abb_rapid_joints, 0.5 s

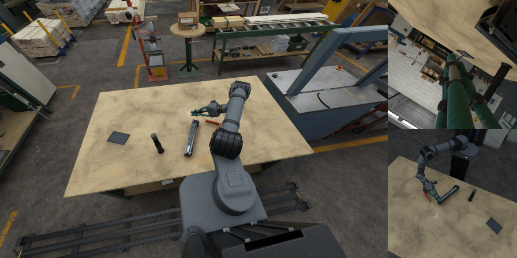R joints 2 28 78 85 51 82 -86, 658 42 134, 35 84 -42, -31 -32 -90, 9. Torso joints 824. Base. Camera 10 156 886, 55 -10 -83, -18 -98 0
MoveAbsJ [2.2,28.4,77.7,84.6,50.9,81.6,-85.5], vmax, fine, tool0;
g_MoveTo 9.4;
Set_torso [823.6];
Set_base [0.0,0.0,0.0];

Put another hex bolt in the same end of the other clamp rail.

MoveAbsJ [6.5,25.4,91.9,71.1,48.3,91.4,-100.2], vmax, fine, tool0;
g_MoveTo 8.9;
Set_base [0.0,-0.1,0.0];
